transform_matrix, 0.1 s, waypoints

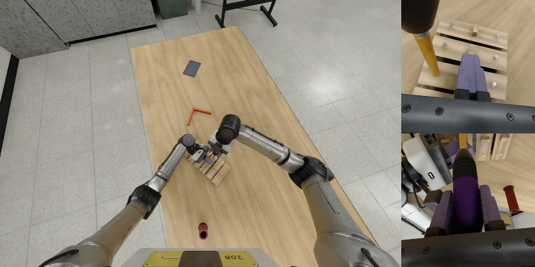R 383 -72 971, -28 21 -94, -56 -83 -1, 31. L 360 -49 823, -53 -73 -43, -81 59 0, 0. Base. Head 0 69. Camera 217 0 1615, 37 0 -93, 0 -100 0
right matrix: 0.777 -0.562 -0.282 0.383 -0.523 -0.827 0.205 -0.072 -0.349 -0.012 -0.937 0.971; gripper: 0.031
left matrix: -0.256 -0.808 -0.531 0.360 -0.345 0.589 -0.731 -0.049 0.903 -0.004 -0.429 0.823; gripper: 0.000
base: 0.000 0.000 0.000
head: 0.000 1.196

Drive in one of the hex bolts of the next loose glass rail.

right matrix: 0.774 -0.562 -0.291 0.381 -0.525 -0.827 0.200 -0.073 -0.354 -0.002 -0.935 0.966; gripper: 0.000
left matrix: -0.259 -0.805 -0.534 0.359 -0.350 0.593 -0.725 -0.049 0.900 -0.001 -0.436 0.823
head: 0.009 1.196
